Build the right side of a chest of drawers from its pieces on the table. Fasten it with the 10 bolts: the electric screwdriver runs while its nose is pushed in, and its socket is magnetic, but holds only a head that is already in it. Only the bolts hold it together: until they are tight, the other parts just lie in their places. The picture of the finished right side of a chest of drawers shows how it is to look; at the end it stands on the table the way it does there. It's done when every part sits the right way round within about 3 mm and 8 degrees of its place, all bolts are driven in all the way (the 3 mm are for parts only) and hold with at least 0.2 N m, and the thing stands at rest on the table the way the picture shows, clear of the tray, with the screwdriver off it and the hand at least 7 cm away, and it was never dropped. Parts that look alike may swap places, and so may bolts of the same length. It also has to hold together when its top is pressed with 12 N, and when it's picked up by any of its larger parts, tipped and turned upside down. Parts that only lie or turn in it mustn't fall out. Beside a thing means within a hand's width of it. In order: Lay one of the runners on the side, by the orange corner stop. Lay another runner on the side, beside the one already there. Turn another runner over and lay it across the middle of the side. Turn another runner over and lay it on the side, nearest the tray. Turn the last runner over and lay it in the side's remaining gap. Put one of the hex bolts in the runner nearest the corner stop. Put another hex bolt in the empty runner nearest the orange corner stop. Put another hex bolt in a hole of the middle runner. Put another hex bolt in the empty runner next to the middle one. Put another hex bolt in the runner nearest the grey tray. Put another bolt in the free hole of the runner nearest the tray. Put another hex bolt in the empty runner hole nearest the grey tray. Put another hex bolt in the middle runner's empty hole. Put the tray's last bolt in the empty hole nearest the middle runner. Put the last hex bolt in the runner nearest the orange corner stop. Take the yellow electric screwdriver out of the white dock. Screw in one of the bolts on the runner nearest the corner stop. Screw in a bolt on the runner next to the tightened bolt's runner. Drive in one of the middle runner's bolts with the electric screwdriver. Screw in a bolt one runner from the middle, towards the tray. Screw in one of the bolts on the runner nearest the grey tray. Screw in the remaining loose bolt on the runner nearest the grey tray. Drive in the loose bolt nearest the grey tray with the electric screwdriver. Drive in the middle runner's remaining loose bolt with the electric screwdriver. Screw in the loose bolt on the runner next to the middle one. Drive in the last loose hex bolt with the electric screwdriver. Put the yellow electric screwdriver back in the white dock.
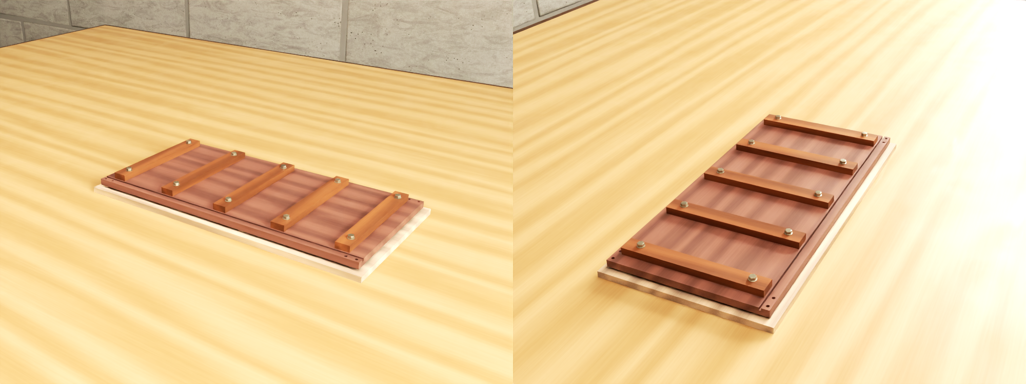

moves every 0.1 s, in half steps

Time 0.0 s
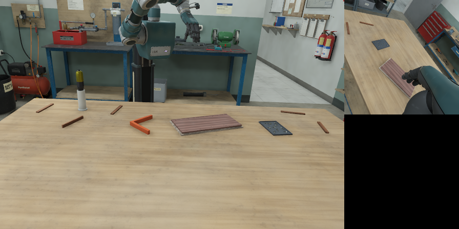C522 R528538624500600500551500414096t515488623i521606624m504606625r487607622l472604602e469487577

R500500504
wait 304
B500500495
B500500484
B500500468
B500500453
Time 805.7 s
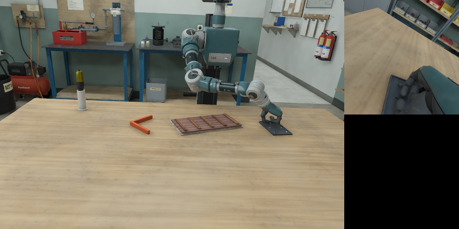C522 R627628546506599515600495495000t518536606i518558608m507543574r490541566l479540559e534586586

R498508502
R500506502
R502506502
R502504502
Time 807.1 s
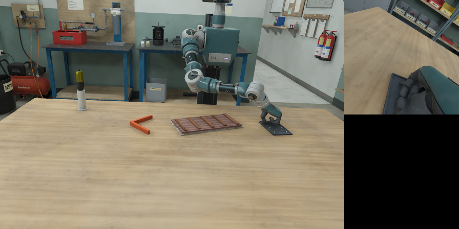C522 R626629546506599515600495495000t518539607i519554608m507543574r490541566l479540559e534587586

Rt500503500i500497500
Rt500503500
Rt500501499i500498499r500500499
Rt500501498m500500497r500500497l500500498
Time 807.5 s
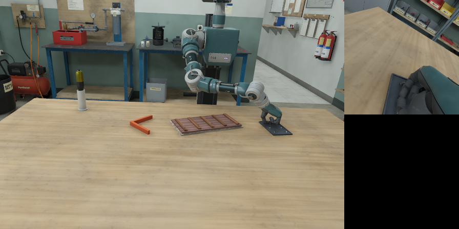C522 R626629546506599515600495495000t518540607i519553608m507543574r490541566l479540559e534587586

hold
Rm500500497r500500497l500500497
Rm500500497r500500497
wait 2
Rl500501499
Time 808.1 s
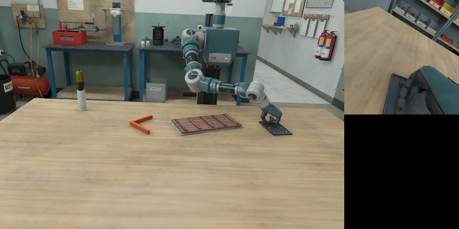C522 R626630546506599515600495495000t518539606i519552608m507543569r491541561l478540555e534587586

hold
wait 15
Ri500498499
hold
hold
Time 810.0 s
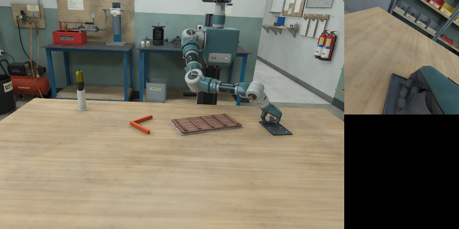C522 R626630546506599515600495495000t518539606i519552608m507543569r491541561l478541555e534587586

hold
hold
hold
Rt500501500
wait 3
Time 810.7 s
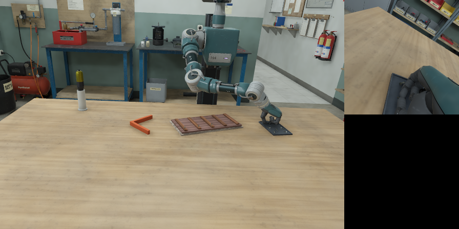C522 R626630546506599515600495495000t518539606i519552608m507543569r491541561l478541555e534587586

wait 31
R500498502
R500496502
R496484502498500500500m500500501r499500501l501499501
R490466499494502500500i500499499
R470448496482502501500
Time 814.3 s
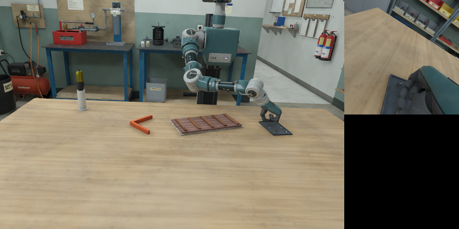C522 R625627546506599513600495494000t518539606i519552608m507543569r490541562l479540556e532586586

R445440492468504504500m500500501r500500501l500500501
R421444487456506507500
R407454484448508507500m500500501r500500501l500500501
R403468482444508508500t501500500
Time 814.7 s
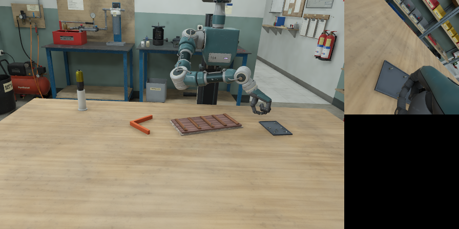C522 R611616542503599485600496492000t518539606i519552608m507543570r490541563l479540557e514584586

R403480482443510510500t501500500m500500501
R405486482443510512500t500500501
R405492484443510512500t499500500
R403500484443510512500
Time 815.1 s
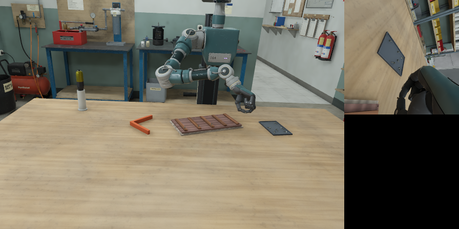C522 R588612536493582444599498485000t518539607i519552608m507543571r490541563l479540557e495584593

R403508484443510514500i500499500r500500501l500500501
R405518484443510514500
R411528484447510514500
R429536487457508511500
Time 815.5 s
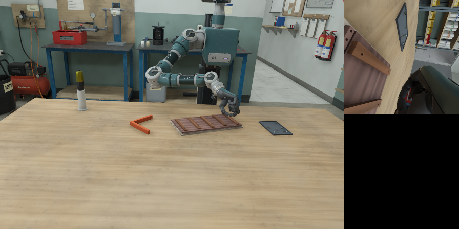C522 R571614532484558420598500479000t517539607i519552608m507543571r490541564l479540558e480590607

R455540491470504508500t500501499
R480532495484502505500
R494516496
hold
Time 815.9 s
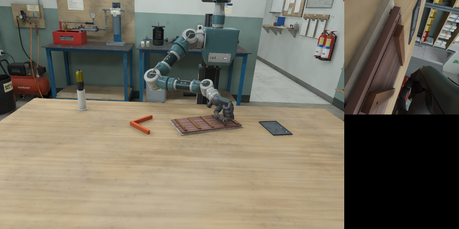C522 R564619530480546414597500477000t517539606i519552608m507543571r490541564l479540558e478595614

R502500502
hold
hold
Rt500501500
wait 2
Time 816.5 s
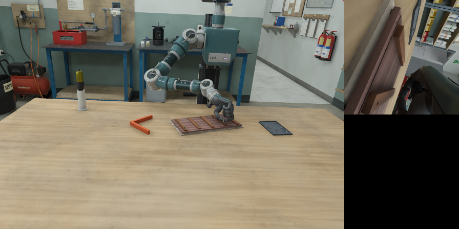C522 R564620530480546414597500477000t517539606i519552608m507543571r490541564l479540558e478595614

hold
hold
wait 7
Ri500499499
hold
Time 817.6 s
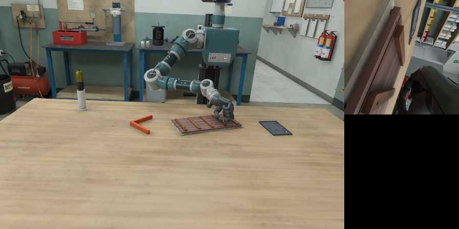C522 R564620530480546414597500477000t517539606i519552608m507543571r490541564l479540558e478595614

hold
hold
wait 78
R504502500
R506506500
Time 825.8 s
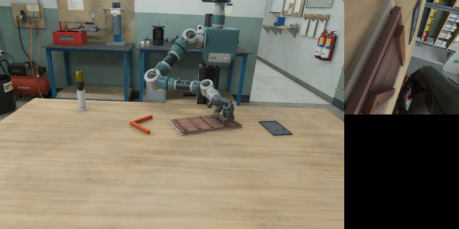C522 R565620530480546414597500477000t517539606i519552608m507543571r490541564l479540558e478595614

R508508499
R506510500
R506508500
hold
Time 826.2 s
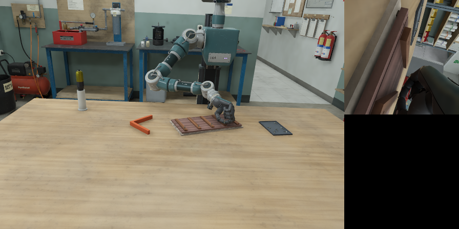C522 R566622529480546414597500477000t517539606i519552608m507543571r490541564l479540558e479596614

R504500502
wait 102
R502500504
hold
R500500504
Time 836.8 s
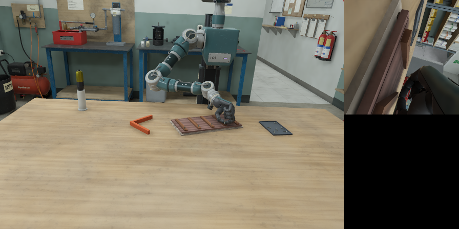C522 R566622530480546414597500477000t517539606i519552608m507543571r490541564l479540558e480596614

hold
hold
hold
hold
hold
hold
hold
hold
hold
hold
hold
hold
hold
hold
hold
hold
hold
hold
hold
hold
hold
hold
hold
hold
hold
hold
hold
hold
hold
hold
hold
hold
hold
hold
hold
hold
hold
hold
hold
hold
hold
hold
hold
hold
hold
hold
hold
hold
hold
hold
hold
hold
hold
hold
hold
hold
hold
hold
hold
hold
hold
hold
hold
hold
hold
hold
hold
hold
hold
hold
hold
hold
hold
hold
hold
hold
hold
hold
hold
hold
hold
hold
hold
hold
hold
hold
hold
hold
hold
hold
hold
hold
hold
hold
hold
hold
R500500502
hold
hold
hold
hold
hold
hold
hold
hold
hold
hold
hold
hold
hold
hold
hold
hold
hold
hold
hold
hold
hold
hold
hold
hold
hold
hold
hold
hold
hold
hold
hold
hold
hold
hold
hold
hold
hold
hold
hold
hold
hold
hold
hold
hold
hold
hold
hold
hold
hold
hold
hold
hold
hold
hold
hold
hold
hold
hold
hold
hold
hold
hold
hold
hold
hold
hold
hold
hold
hold
hold
hold
hold
hold
hold
hold
hold
hold
hold
hold
hold
hold
hold
hold
hold
hold
hold
hold
hold
hold
hold
hold
hold
hold
R502500502
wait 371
R500500502
hold
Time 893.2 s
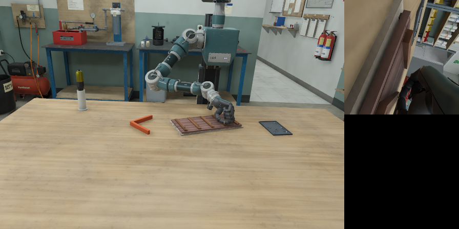C522 R565622530480546414597500477000t517539606i519552608m507543571r490541564l479540558e479596615

hold
R502498502
hold
hold
hold
hold
hold
hold
hold
hold
hold
hold
hold
hold
hold
hold
hold
hold
hold
hold
hold
hold
hold
hold
hold
hold
hold
hold
hold
hold
hold
hold
hold
hold
hold
hold
hold
hold
hold
hold
hold
hold
hold
hold
hold
hold
hold
hold
hold
hold
hold
hold
hold
hold
hold
hold
hold
hold
hold
hold
hold
hold
hold
hold
hold
hold
R502500502
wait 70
Rt501500500i500499500
Rt500499500i500501500
Rt500498500i500502500
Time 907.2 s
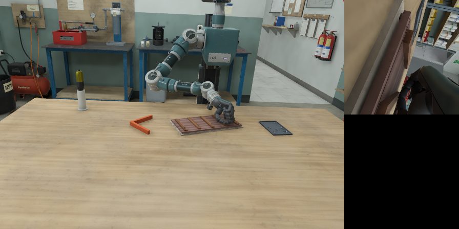C522 R565622530480546414597500477000t518539606i519552608m507543571r490541564l479540558e479597615

Rt500497500i500503500
Rt500497500i499506500m500500501r500500501l500500501
Rm500500502
Rm500500503r500500502
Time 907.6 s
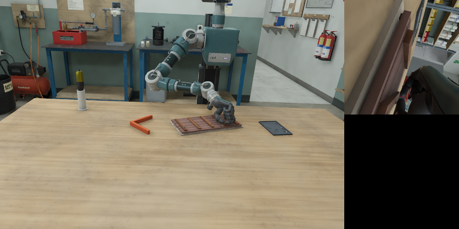C522 R565622530480546414597500477000t518536606i518558608m507543572r490540565l479540559e479596615

Ri500501500
Rl500499501
R502498502
R502496502
R502492502
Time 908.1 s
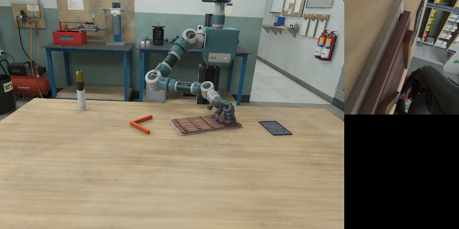C522 R565622530480546414597500477001t517535606i518559608m507543574r490540566l479539560e479596615

R502488502
R502484500
R502484500
R500488502
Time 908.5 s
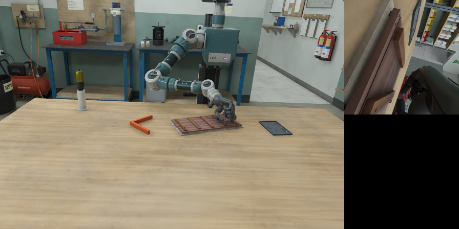C522 R566620530480546414597500477001t518535606i518559608m507543574r490541566l479539560e479595614

hold
R502496502
hold
hold
